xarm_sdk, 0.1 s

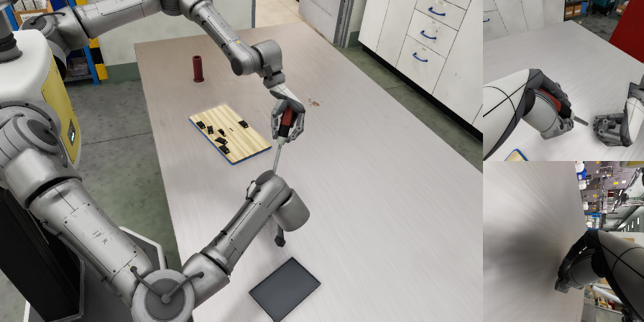R 615 -203 12, 53 52 -67, -70 71 0, 0, tips 19 45 122, 20 56 123, 7 48 69, -11 46 62. L 684 -119 158, -41 -44 -80, -90 35 27, 19, tips 15 -30 134, 26 -65 134, 7 -66 134, -11 -47 60. Base. Camera 327 -848 794, 22 70 -67, 95 -30 0
right.set_servo_cartesian([614.6, -202.8, 11.6, 179.9, 48.2, -135.5])
right.set_gripper_position(0)
right.move_thumb(18.8, 45.3, 122.3)
right.move_index(20.5, 56.0, 123.2)
right.move_middle(7.2, 48.3, 69.3)
right.move_ring(-11.5, 45.5, 61.8)
left.set_servo_cartesian([683.7, -118.6, 158.3, 161.7, -32.3, -101.4])
left.set_gripper_position(160)
left.move_thumb(15.2, -29.8, 133.6)
left.move_index(25.8, -65.3, 134.3)
left.move_middle(6.9, -65.7, 134.5)
left.move_ring(-11.0, -46.9, 60.2)
base.move(0.0, 0.0, 0.0)

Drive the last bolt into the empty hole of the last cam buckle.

right.set_servo_cartesian([614.8, -202.9, 11.4, 179.8, 48.2, -135.5])
right.move_thumb(20.8, 48.3, 121.3)
right.move_index(21.0, 52.1, 121.1)
right.move_middle(7.1, 48.1, 70.0)
right.move_ring(-11.5, 45.5, 61.7)
left.set_servo_cartesian([677.1, -128.5, 141.1, 161.8, -32.2, -101.4])
left.set_gripper_position(35)
left.move_thumb(6.2, -60.7, 121.7)
left.move_index(23.2, -52.1, 129.3)
left.move_middle(6.2, -53.2, 128.8)
left.move_ring(-11.0, -47.0, 60.2)
